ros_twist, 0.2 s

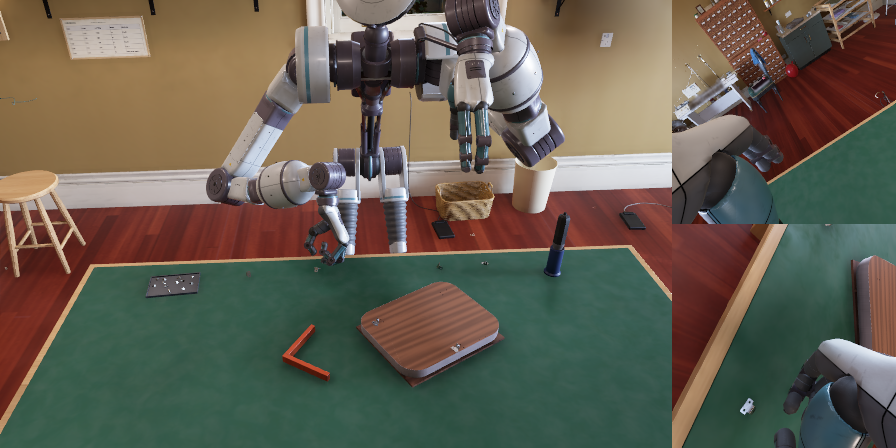R 436 -198 817, 24 -61 -76, 41 77 -49, 8, tips 24 38 133, 26 79 135, 8 54 93. L 810 109 1339, 0 0 -100, -100 0 0, 119, tips 21 14 152, 30 -130 154, 6 -130 154. Base. Camera 1793 -144 1795, -85 0 -53, 2 100 -3

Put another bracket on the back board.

right_twist: {linear: {x: 0.010, y: 0.010, z: -0.011}, angular: {x: 0.21, y: 0.39, z: 0.55}}
right_gripper: {position: 0.008}
right_thumb: {thumb_x: 0.000, thumb_y: 0.000, thumb_z: 0.000}
right_index: {index_x: 0.000, index_y: 0.000, index_z: 0.000}
right_middle: {middle_x: 0.000, middle_y: 0.000, middle_z: 0.000}
left_twist: {linear: {x: 0.000, y: 0.000, z: 0.000}, angular: {x: 0.00, y: 0.00, z: 0.00}}
left_gripper: {position: 0.119}
left_thumb: {thumb_x: 0.000, thumb_y: 0.000, thumb_z: 0.000}
left_index: {index_x: 0.000, index_y: 0.000, index_z: 0.000}
left_middle: {middle_x: 0.000, middle_y: 0.000, middle_z: 0.000}
cmd_vel: {linear: {x: 0.000, y: 0.000}, angular: {z: 0.00}}
